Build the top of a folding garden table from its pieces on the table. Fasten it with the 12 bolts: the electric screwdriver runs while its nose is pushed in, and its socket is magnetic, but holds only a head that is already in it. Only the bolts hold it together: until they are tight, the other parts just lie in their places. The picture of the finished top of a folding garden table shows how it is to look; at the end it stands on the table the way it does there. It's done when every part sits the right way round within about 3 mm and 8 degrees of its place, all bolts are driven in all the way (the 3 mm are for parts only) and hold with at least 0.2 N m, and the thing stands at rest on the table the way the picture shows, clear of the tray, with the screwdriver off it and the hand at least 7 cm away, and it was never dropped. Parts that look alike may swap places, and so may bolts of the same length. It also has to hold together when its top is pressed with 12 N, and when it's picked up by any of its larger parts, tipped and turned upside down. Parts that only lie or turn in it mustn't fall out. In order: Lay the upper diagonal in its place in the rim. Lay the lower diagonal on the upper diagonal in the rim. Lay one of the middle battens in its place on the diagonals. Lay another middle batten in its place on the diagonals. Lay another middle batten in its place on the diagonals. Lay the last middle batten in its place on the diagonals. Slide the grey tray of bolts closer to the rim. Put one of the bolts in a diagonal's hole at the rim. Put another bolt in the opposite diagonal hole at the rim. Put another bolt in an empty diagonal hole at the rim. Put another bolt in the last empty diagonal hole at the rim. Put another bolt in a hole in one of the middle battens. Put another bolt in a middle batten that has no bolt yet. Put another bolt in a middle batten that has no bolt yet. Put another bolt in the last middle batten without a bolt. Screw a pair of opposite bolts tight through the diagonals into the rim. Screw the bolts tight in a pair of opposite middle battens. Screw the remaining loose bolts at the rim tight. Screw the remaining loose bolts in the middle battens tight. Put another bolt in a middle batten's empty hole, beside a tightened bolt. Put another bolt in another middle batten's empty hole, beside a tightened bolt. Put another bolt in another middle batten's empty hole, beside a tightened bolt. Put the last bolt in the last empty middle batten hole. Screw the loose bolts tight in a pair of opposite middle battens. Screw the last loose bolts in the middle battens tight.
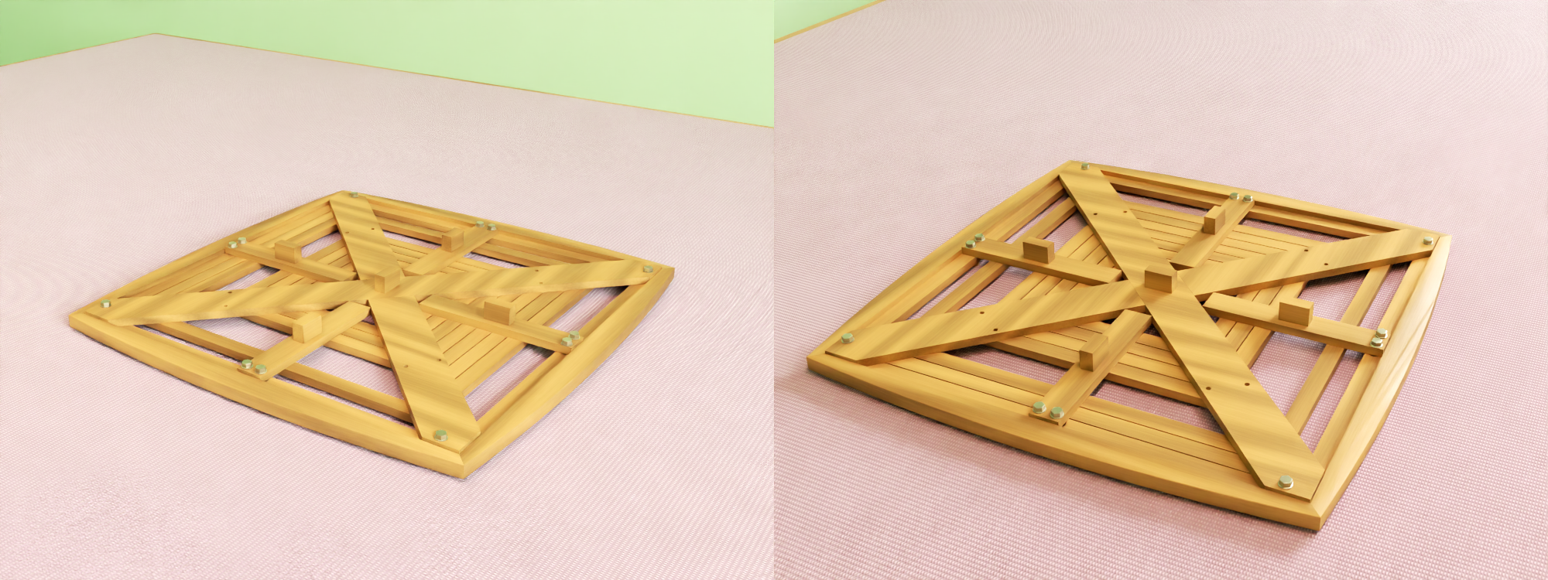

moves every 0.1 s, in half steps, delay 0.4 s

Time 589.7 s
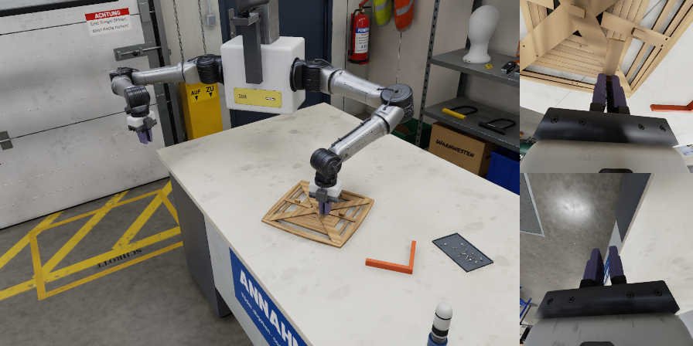C530 R381675622501600500560500580012e346637697 L540706535502600501588498453007e606634579

L494524500
L500516502
hold
hold
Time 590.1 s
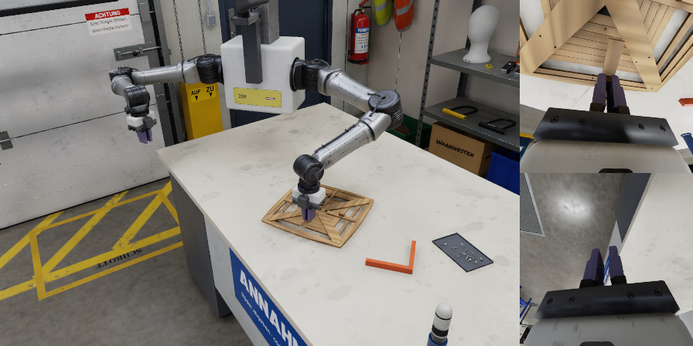C530 R381675622501600500560500580012e346637697 L529711533502600500584498446007e595636572

L500500498
Le496492496
Re500502500
Le500498500
hold
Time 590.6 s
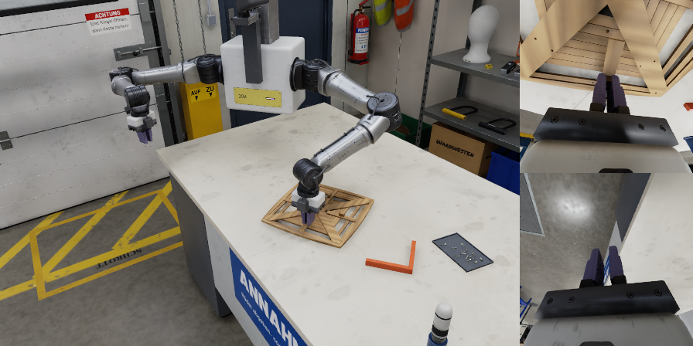C530 R381675622501600500560500580012e346637697 L528714533502600500584498446007e594637572

hold
hold
hold
hold
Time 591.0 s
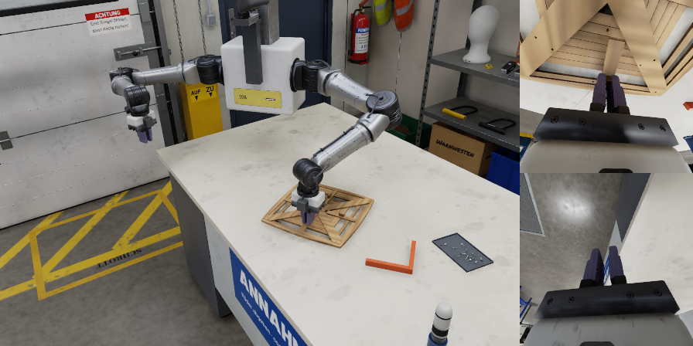C530 R381675622501600499560500580012e346637697 L528713533502600500584498446007e593636571

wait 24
L498502504
L496504512498502502500
L494510520496502504500
L492514522496500504500
L494516518496500502500
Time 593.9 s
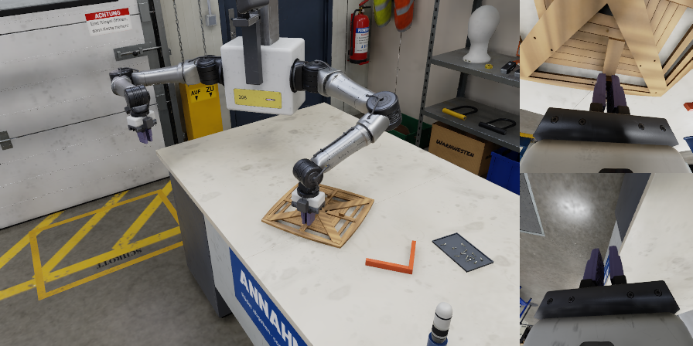C530 R381675622501600500560500580012e346638697 L528714533502600500584498446007e593636571

L498514510
L500510504
L502506504
L502504504
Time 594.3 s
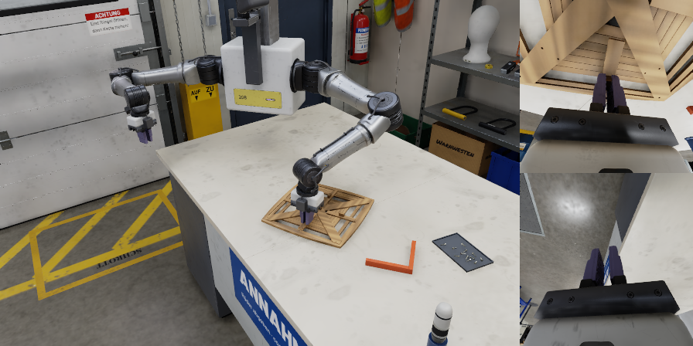C530 R382675622501600500560500580012e346638697 L527716537500600498584499446007e595637572

L502502504
L502502502502500500500
L502504500
L500506500504500498500
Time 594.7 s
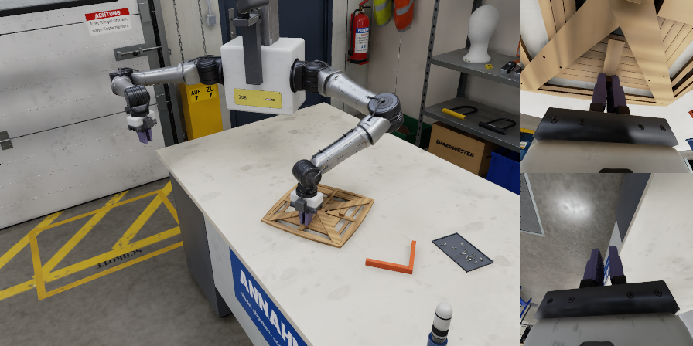C530 R381675622501600500560500580012e346638697 L527718538500600497584499446007e595638572

hold
L500504500502500498500
L500504500502500498500
L500504500
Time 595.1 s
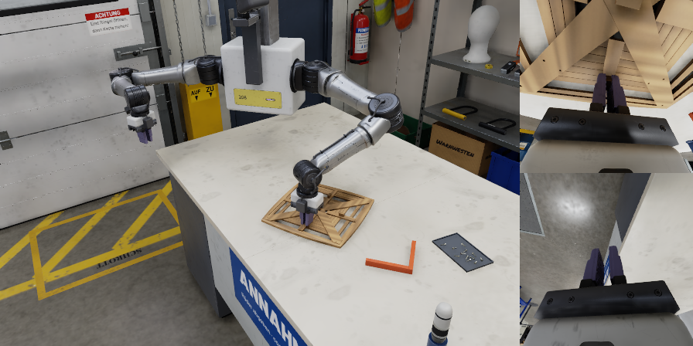C530 R381675622501600500560500580012e346638697 L527719539500600498584499446007e595639573

L500504498
L498504498
L498504500
L498504502
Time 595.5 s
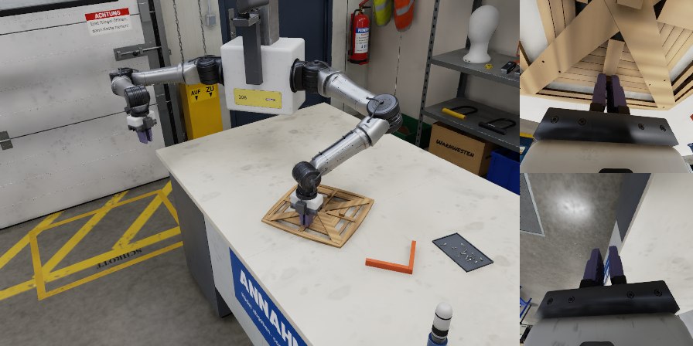C530 R381675622501600500560500580012e346638697 L527719539501600500584499446007e594639572

hold
L500504504
L502502504
L502504502
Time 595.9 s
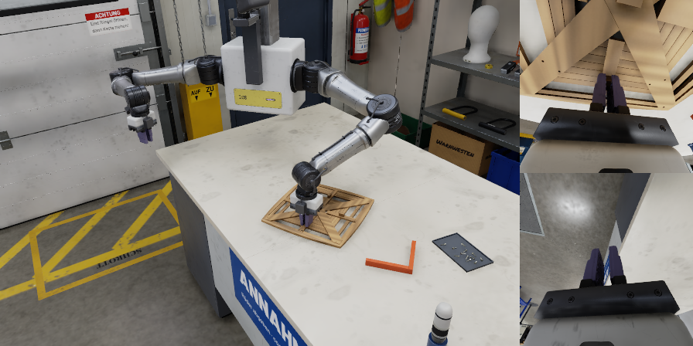C530 R382675622501600500560500580012e346638697 L527719539501600500584499445007e594639572

L504504500
L504504498
L502504498
L500502498
L498502498
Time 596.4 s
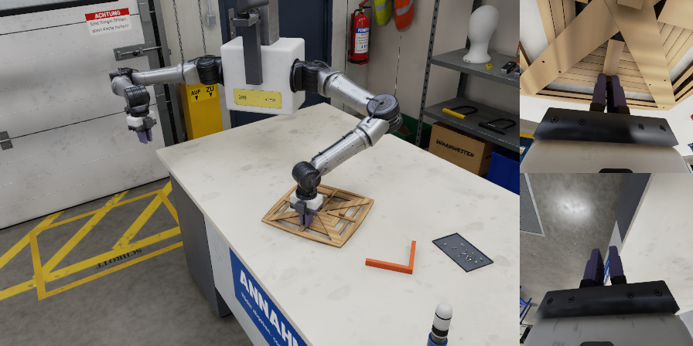C530 R381675622501600500560500580012e346638697 L527719539501600500584499445007e594639572

hold
L500502500
L500502502
hold
hold
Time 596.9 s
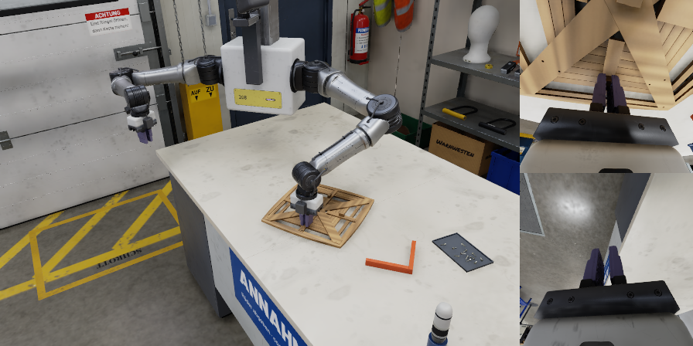C530 R382675622501600500560500580012e346638697 L527719539501600500584499446007e594639572

hold
hold
hold
L500500500500500500520
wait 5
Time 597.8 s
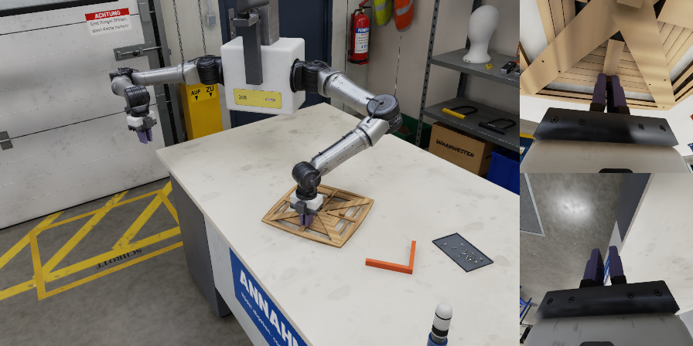C530 R381675622501600500560500580012e346638697 L527719539501600500584499445007e594639572

hold
hold
hold
hold
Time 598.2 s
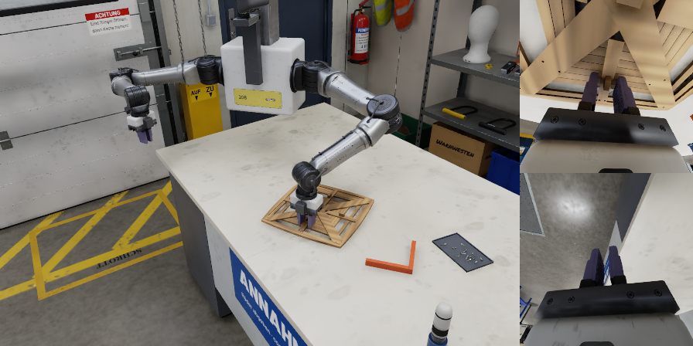C530 R381675622501600500560500580012e346638697 L527719539501600500584499445027e594639572

L500494500
L500484500
L496472494
L490462486
L486460480
L488468478
L492478484
L496490494
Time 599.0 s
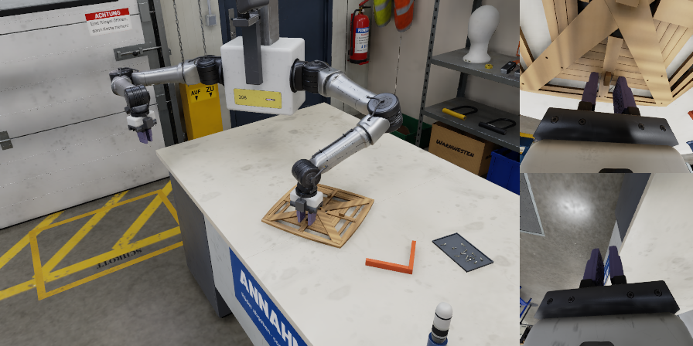C530 R382675622501600500560500580012e346638697 L527716538501600500584499446027e594638572

hold
hold
hold
hold
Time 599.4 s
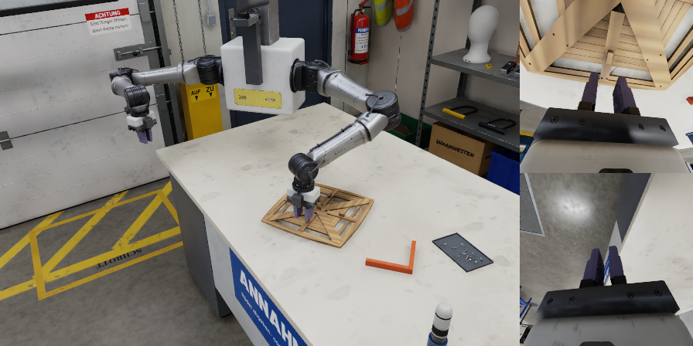C530 R381675622501600500560500580012e346638697 L524709534501600500584499445027e592635571

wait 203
L510500498500494500500
L524500496500484500487e512494508
Re500496500 L546502493502470500500
L566504487500458500500e538496523
Re500506500 L584504487500446500500
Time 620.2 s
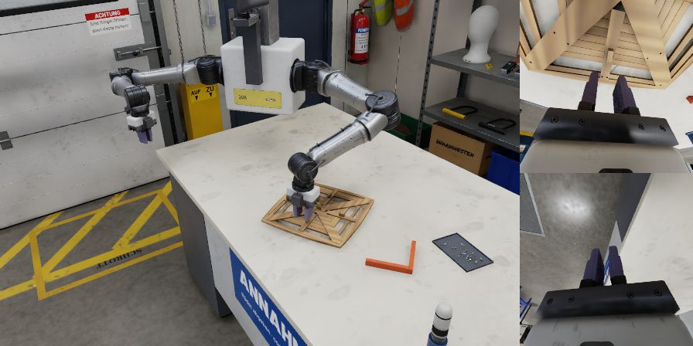C530 R381675622501600500560500580012e346638697 L524709534501600500584499446027e593635571

L592498483500438500500
L598504483500436500500
L598500483500436500500
L598504485500436500500
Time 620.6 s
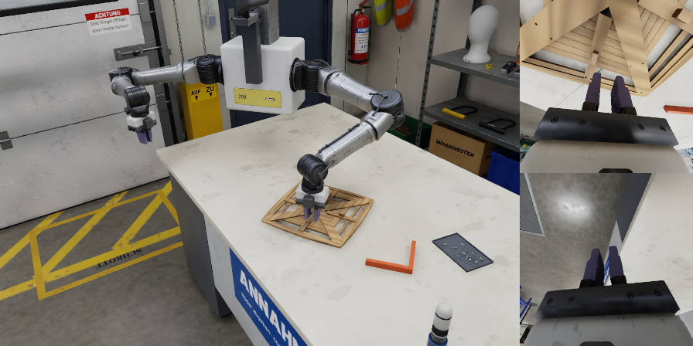C530 R381676622501600500560500580012e346637697 L533709532502600501593499465015e598635574

L596504485500438500500
L596504485500436500500
L596502485500436500500e526494526
L600502483500434498500
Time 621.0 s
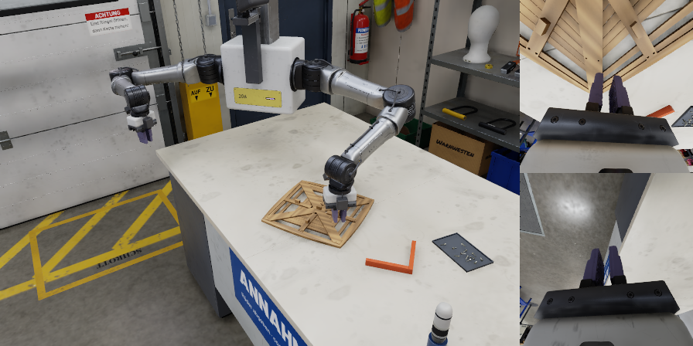C530 R381675622501600500560500580012e346637697 L554709528501600502599499512014e609635582

L600500483500434498500
L600502485500434500500
L600504487500436500500
L598504485500436500500
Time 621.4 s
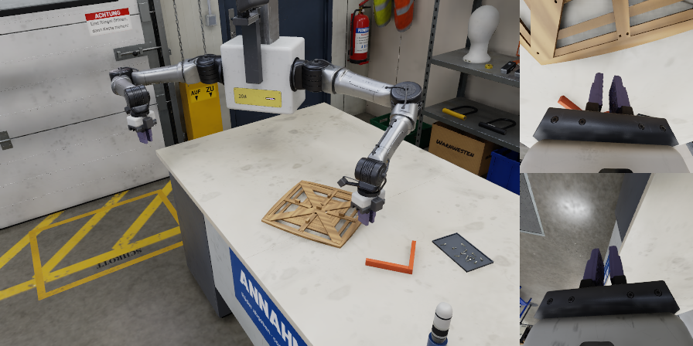C530 R381675622501600500560500580012e346637697 L575710524499600502581499558014e616635589

L598504485500436500500
L598504485500436498500
L596502483500438498500
L586502485500444500500
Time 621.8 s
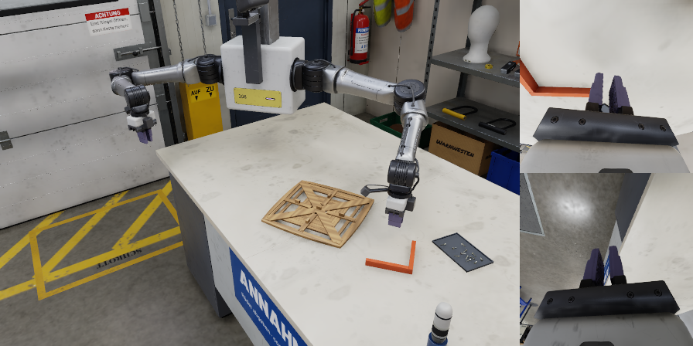C530 R382675622501600500560500580012e346637697 L597711520499600502543499590014e620636593

L576502489500450500500e484504482
L554502491500464498500
L534500494498476498500
L514502498
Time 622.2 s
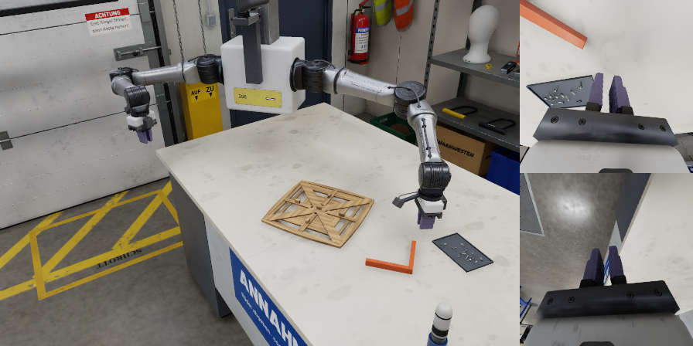C530 R382675622501600500560500580012e346637697 L619711515498600501495499600014e620637593

L504502500500498500500
L500500500
hold
hold
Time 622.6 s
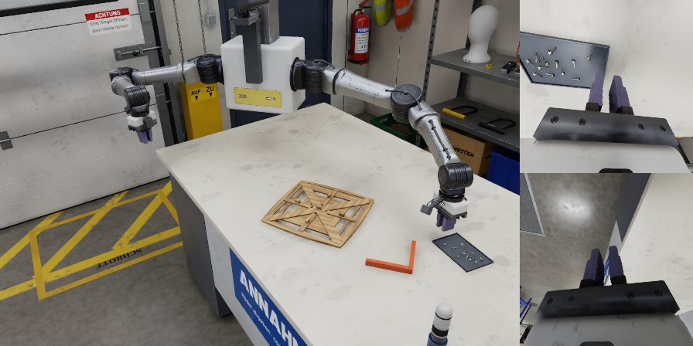C530 R381675622501600499560500580012e346637697 L632712513498600500466499594014e617639590

hold
hold
hold
hold
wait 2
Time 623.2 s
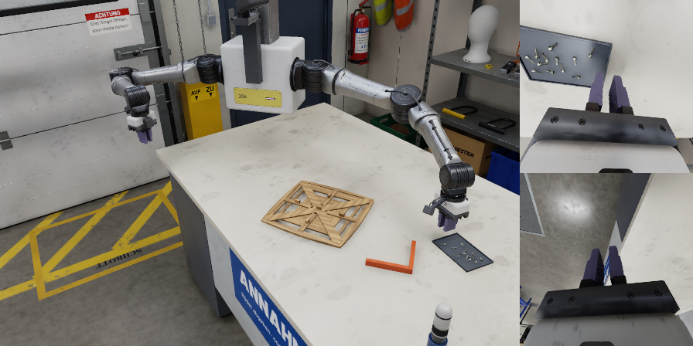C530 R381675622501600500560500580012e346637697 L633712513498600500465499594014e616639590

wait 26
L502504500
L502508500500500500496
L502518500
L502526502
L502530502
L502530502
L502524500
L502518500
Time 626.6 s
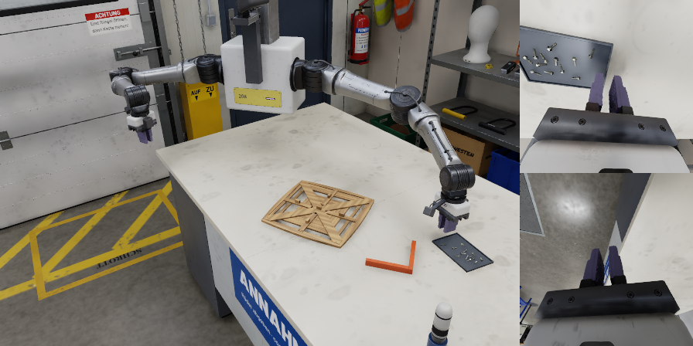C530 R382675622501600500560500580012e346637697 L633714513498600501465499594011e616640589

L500512500
L500508500
hold
L500502500500500500491
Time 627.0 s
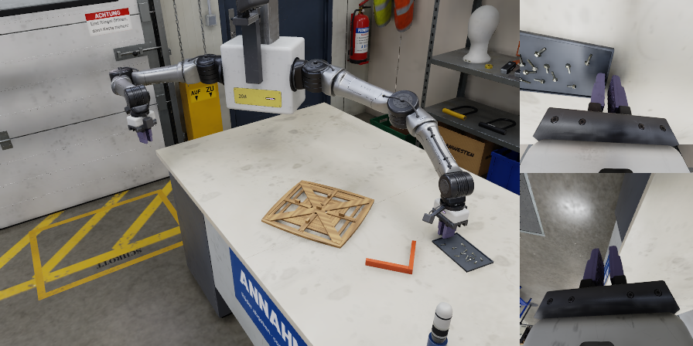C530 R381675622501600500560500580012e346637697 L634720513498600500465499594009e613644587

hold
hold
hold
L500502500500500500500
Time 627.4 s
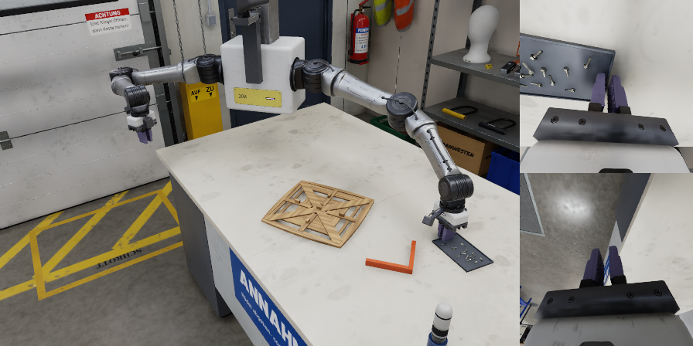C530 R382675622501600500560500580012e346637697 L634722513498600500465499594009e613644587

hold
hold
L498504500500498500500
L496504500500496500500
L492506502500490500500
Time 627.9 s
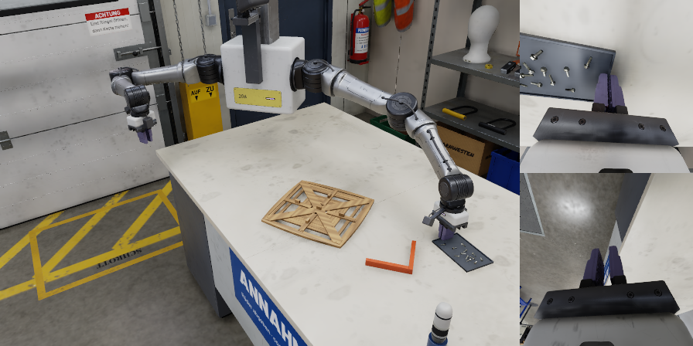C530 R381675622501600500560500580012e346637697 L634722513498600501465499594003e613644587

L488506504500482500500
L482506506500476500500
L478508508502472500500
L476508510502468502500
L476506512502466502500
